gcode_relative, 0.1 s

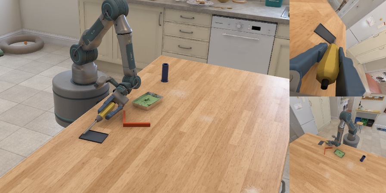R 367 -360 63, -18 -93 -32, -84 -2 54, 30. Base. Camera 1198 -1686 914, -37 82 -44, 90 43 3

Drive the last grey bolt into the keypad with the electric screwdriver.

G91 G1 X-0.4 Y-1.3 Z-0.3 A0.0 B0.0 C0.0 S20.5
